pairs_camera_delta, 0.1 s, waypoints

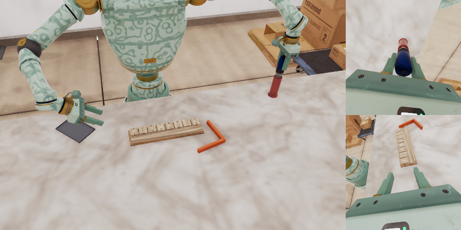R -290 9 1180, 78 30 54, 23 67 -70, 54. L 501 -231 1368, -3 73 68, -23 -67 71, 37. Base. Camera 1711, 0 -73 -69

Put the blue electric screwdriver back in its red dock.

R: position x=+0 y=+0 z=+0 rotation rx=+0.3 ry=+0.6 rz=-0.2 | L: position x=+0 y=+3 z=+2 rotation rx=+0.1 ry=+0.0 rz=-0.1 grip=-10 | base forward=+0 left=+0 turn_left=+0.0
